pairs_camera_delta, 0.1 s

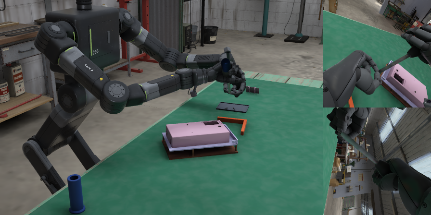R 311 -108 1526, 85 37 -37, 51 -72 47, 0, tips 17 50 122, 24 59 125, 6 51 124, -10 38 75, -22 36 72. L 291 -54 1666, -51 71 -49, -84 -30 45, 0, tips 18 -39 106, 19 -51 108, 6 -45 63, -10 -43 56, -22 -42 51. Base. Camera 719, -1 -93 -37

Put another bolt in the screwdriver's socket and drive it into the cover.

R: position x=+0 y=+1 z=+2 rotation rx=-0.3 ry=+0.7 rz=+0.1 grip=+1 thumb thumb_x=+1 thumb_y=+10 thumb_z=-4 index index_x=-1 index_y=-5 index_z=-2 middle middle_x=+0 middle_y=-4 middle_z=-2 ring ring_x=+0 ring_y=+3 ring_z=-8 little little_x=+1 little_y=+3 little_z=-13 | L: position x=+0 y=+1 z=-1 rotation rx=-0.2 ry=+0.1 rz=-0.1 thumb thumb_x=+1 thumb_y=-7 thumb_z=-4 index index_x=+1 index_y=+6 index_z=-4 middle middle_x=+0 middle_y=+0 middle_z=+1 ring ring_x=+0 ring_y=+0 ring_z=+0 little little_x=+0 little_y=+0 little_z=+0 | base forward=+0 left=+0 turn_left=+0.0
